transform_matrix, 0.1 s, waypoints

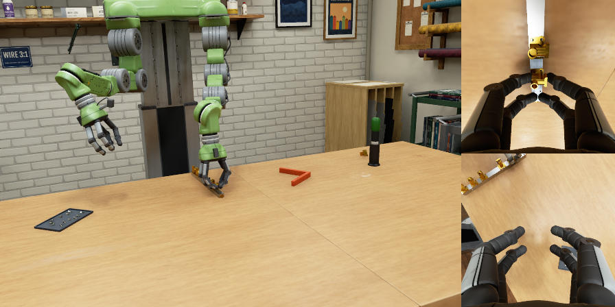R 506 -335 954, 21 37 -91, 87 -50 0, 41, tips 19 -29 146, 18 29 146, -18 28 147, -18 -29 147. L 589 -4 789, 15 3 -99, 0 100 2, 18, tips 19 19 146, 18 -15 144, -18 -8 142, -18 8 142. Base. Camera 1855 -421 1242, -91 34 -25, 36 93 -5
right matrix: 0.449 0.867 0.214 0.506 0.786 -0.498 0.366 -0.335 0.424 0.004 -0.906 0.954; gripper: 0.041; thumb: 0.019 -0.029 0.146; index: 0.018 0.029 0.146; middle: -0.018 0.028 0.147; ring: -0.018 -0.029 0.147
left matrix: -0.988 -0.005 0.153 0.589 -0.001 1.000 0.025 -0.004 -0.153 0.025 -0.988 0.789; gripper: 0.018; thumb: 0.019 0.019 0.146; index: 0.018 -0.015 0.144; middle: -0.018 -0.008 0.142; ring: -0.018 0.008 0.142
base: 0.000 0.000 0.000

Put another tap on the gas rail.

right matrix: 0.449 0.867 0.214 0.507 0.787 -0.498 0.365 -0.335 0.423 0.004 -0.906 0.954; gripper: 0.042; middle: -0.018 0.029 0.147; ring: -0.018 -0.029 0.146
left matrix: -0.988 -0.005 0.153 0.589 0.000 1.000 0.028 -0.004 -0.153 0.027 -0.988 0.785; gripper: 0.046; thumb: 0.019 0.029 0.146; index: 0.018 -0.031 0.147; middle: -0.018 -0.027 0.146; ring: -0.018 0.028 0.146
